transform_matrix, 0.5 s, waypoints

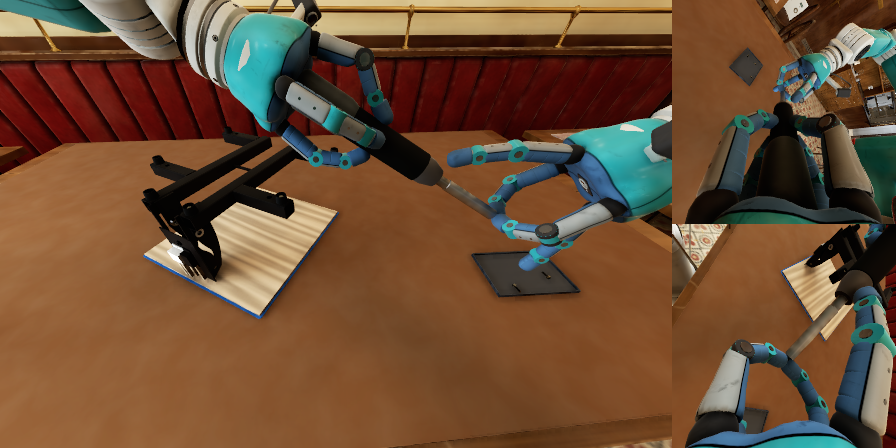R 373 -109 959, 0 71 -71, 100 0 0, 0, tips 0 -5 111, 87 0 115, 0 5 111, -87 0 116. L 372 31 1041, 3 -89 -45, 24 -43 87, 22, tips 0 17 122, 17 0 123, 0 -18 122, -18 0 123. Base. Head 12 42. Camera 158 17 1119, 73 16 -67, 21 -98 0
right matrix: 0.002 1.000 -0.004 0.373 0.707 0.002 0.708 -0.109 0.708 -0.004 -0.707 0.959; gripper: 0.000; thumb: 0.000 -0.005 0.111; index: 0.087 0.000 0.115; middle: 0.000 0.005 0.111; ring: -0.087 0.000 0.116
left matrix: 0.970 0.241 0.026 0.372 0.132 -0.433 -0.892 0.031 -0.203 0.869 -0.452 1.041; gripper: 0.022; thumb: 0.000 0.017 0.122; index: 0.017 0.000 0.123; middle: 0.000 -0.018 0.122; ring: -0.018 0.000 0.123
base: 0.000 0.000 0.000
head: 0.211 0.733

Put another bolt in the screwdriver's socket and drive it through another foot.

right matrix: 0.001 1.000 -0.004 0.373 0.707 0.002 0.707 -0.109 0.707 -0.004 -0.707 0.959; thumb: 0.000 -0.002 0.108; middle: 0.000 0.000 0.107; ring: -0.087 0.000 0.115
left matrix: 0.970 0.241 0.024 0.371 0.129 -0.431 -0.893 0.029 -0.205 0.869 -0.449 1.040; gripper: 0.007; thumb: -0.001 -0.013 0.100; index: -0.024 -0.001 0.088; middle: -0.003 0.022 0.088; ring: 0.024 -0.001 0.087
head: 0.213 0.732
